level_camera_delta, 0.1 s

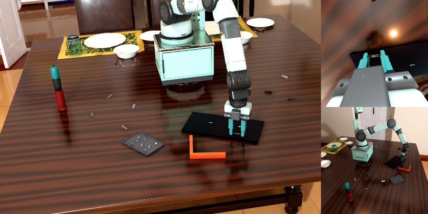R 241 910 1396, 0 100 0, -93 0 36, 35. Camera 947, -3 49 87, 100 6 0

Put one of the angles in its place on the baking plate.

R500506501500499500492
